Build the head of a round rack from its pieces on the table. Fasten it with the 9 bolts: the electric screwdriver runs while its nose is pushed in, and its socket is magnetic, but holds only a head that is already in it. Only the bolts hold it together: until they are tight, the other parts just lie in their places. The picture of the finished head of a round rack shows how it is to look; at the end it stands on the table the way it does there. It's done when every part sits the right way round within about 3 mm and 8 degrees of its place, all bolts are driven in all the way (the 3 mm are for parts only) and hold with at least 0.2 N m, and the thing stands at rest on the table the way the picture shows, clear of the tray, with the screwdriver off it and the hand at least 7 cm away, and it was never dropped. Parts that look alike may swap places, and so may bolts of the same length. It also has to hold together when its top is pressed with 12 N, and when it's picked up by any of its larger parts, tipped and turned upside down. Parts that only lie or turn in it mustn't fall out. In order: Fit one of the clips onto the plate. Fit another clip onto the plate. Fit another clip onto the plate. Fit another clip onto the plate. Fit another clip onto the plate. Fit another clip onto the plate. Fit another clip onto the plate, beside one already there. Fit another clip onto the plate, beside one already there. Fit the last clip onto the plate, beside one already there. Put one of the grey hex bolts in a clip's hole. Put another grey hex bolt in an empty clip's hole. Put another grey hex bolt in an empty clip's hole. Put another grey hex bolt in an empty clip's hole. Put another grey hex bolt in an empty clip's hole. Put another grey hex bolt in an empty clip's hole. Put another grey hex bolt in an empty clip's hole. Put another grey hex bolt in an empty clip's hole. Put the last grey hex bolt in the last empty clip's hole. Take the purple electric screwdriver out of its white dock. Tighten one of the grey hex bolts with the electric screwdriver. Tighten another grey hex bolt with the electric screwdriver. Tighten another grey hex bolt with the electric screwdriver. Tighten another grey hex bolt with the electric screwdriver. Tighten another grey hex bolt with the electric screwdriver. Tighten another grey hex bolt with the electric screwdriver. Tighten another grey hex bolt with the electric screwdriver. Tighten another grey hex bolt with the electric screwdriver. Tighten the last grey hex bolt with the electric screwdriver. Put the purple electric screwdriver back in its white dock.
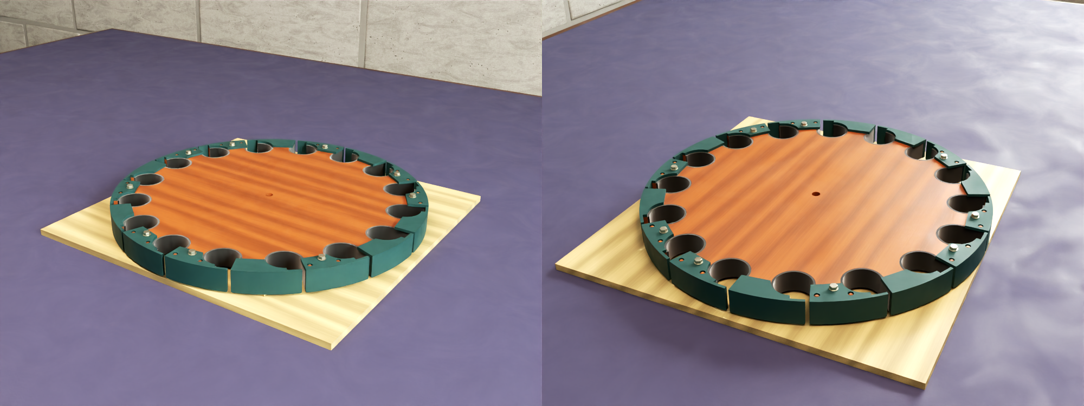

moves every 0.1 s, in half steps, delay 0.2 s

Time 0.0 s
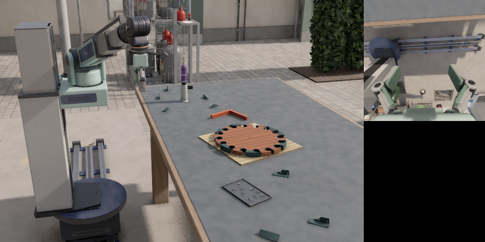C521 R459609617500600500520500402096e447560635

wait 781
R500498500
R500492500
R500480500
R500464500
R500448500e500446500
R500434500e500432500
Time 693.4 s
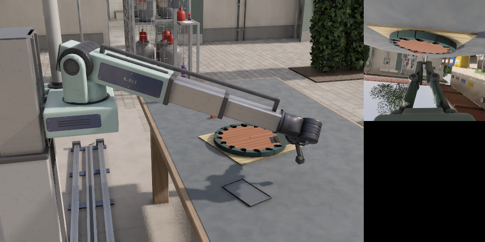C521 R588655602473541587407513465006e580628558

R517558552520506523500
R507554526510504510500
R502538508
hold
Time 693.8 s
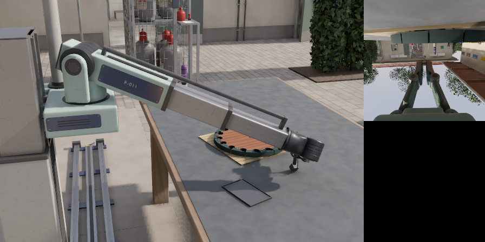C521 R593664615472519594404500471006e585645564

hold
hold
hold
hold
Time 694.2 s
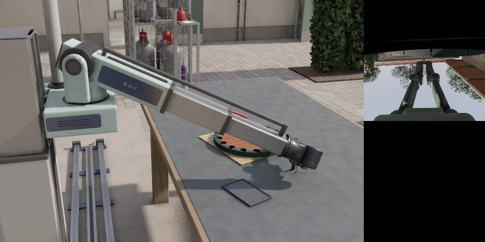C521 R593667615472518594404500472006e585648565

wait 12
R501502502498502501500
R501506502498504501500
R501508502
R501508502
R500508500
R500510500
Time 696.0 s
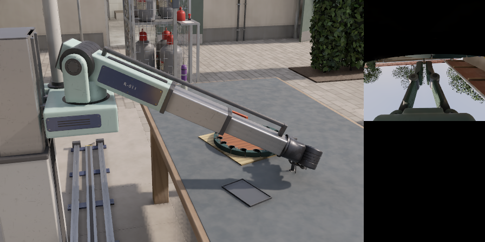C521 R593668616474519595404499474006e584648565

R500512500
hold
hold
hold
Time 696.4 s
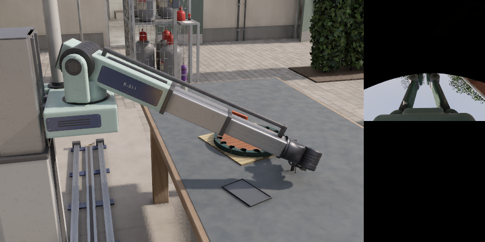C521 R593670616474519595404499474006e585650565

hold
hold
hold
hold
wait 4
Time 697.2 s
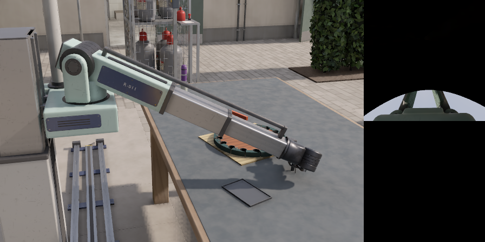C521 R593670616474519595404499474006e585650565

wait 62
R500500500500500500514
R500500500500500500507
hold
hold
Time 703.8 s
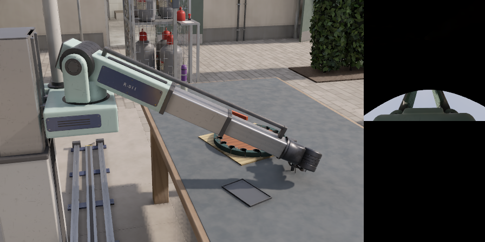C521 R593670616474519595404499474011e585650565

hold
hold
R498498501
R497484504
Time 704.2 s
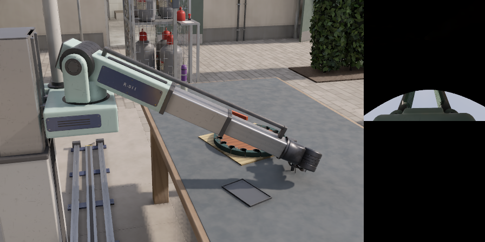C521 R593670616474519595404499474013e585650565

R495464507
R486446528495500498500
R471434555489500497535
R457432580482500496500
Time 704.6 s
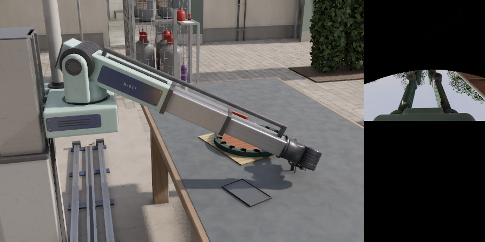C521 R593667616474519595404499474013e584645566

R448434597477500495500
R445436608474500494500
R441438612474500494500
R440442615474502494500
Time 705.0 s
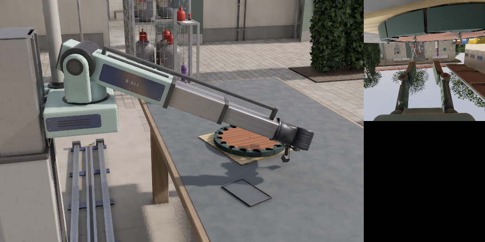C521 R586656629474530592404498474047e575629580

R437448614474502494500
R439454613474502494500
R440456615474500494500
R440458615474500494500
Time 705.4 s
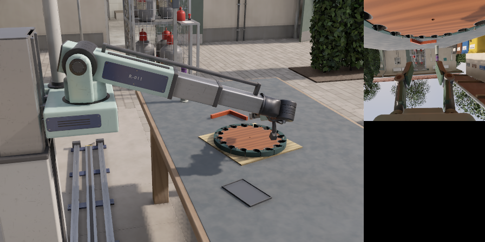C521 R576647648476544586403498474048e564614600

R438458616474500494500
R439460618476502493500
R442460619476502493500
R445462617476502493500
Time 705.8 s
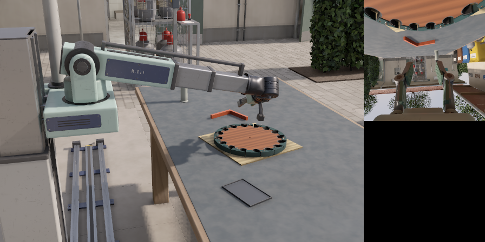C521 R566640667478558578403497475048e553601620

R445464617476500493500
R445468617476500493500
R443470616476500493500
R437468619474502494500
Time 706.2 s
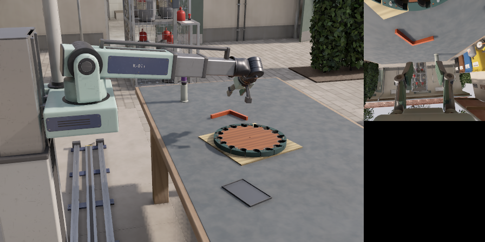C521 R557634687481570569403497476048e543590641

R434468621474502494500
R432468622476502493500
R433470619477500495500
R434468616477500495500
